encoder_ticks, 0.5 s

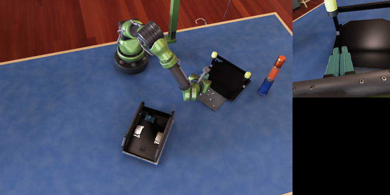R joints -3 49 27 111 27 70 15, 216 304 45, -63 64 -45, 71 70 0, 6. Camera 962 -178 1086, -55 15 -82, 26 97 0
2016,2606,2354,3313,2351,2840,2221,6

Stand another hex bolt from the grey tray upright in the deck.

2026,2609,2357,3329,2383,2822,2211,3
